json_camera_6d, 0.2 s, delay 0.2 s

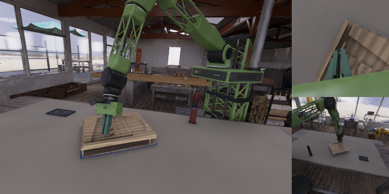R -170 159 593, -12 98 -16, -89 -3 46, 6. Base. Camera 379, 5 -96 -26
{"arm": {"position": [-0.170, 0.159, 0.593], "rotation": [-0.443, -0.201, -0.874, -0.888, -0.034, 0.458], "gripper": 0.006}, "base": [0.000, 0.000, 0.000]}

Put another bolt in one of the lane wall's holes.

{"arm": {"position": [-0.170, 0.163, 0.594], "rotation": [-0.441, -0.204, -0.874, -0.889, -0.036, 0.457], "gripper": 0.000}, "base": [0.000, 0.000, 0.000]}
